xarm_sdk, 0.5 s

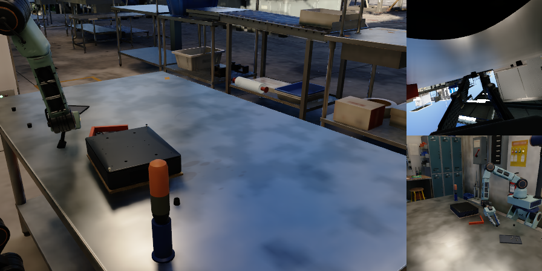R 482 109 24, 31 89 -34, -94 33 0, 30. Base. Camera 83 -1298 532, 55 74 -38, 80 -59 -1
arm.set_servo_cartesian([481.8, 109.0, 24.2, -179.8, 69.8, -109.1])
arm.set_gripper_position(184)
base.move(0.0, 0.0, 0.0)

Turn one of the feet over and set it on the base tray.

arm.set_servo_cartesian([482.0, 110.4, 18.3, -179.8, 69.8, -109.1])
arm.set_gripper_position(180)
